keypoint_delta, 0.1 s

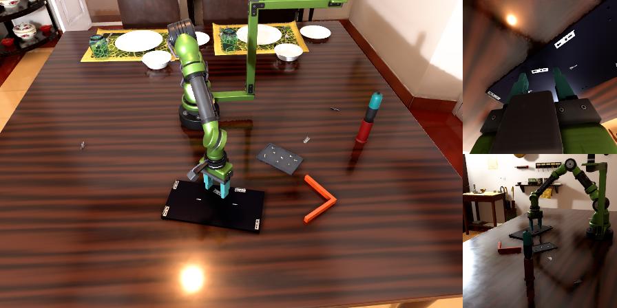R -49 826 678, -1 100 0, 81 0 -58, 54. Camera 865, 0 70 71, 100 0 0

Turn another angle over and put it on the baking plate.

R502505502504500497495500503
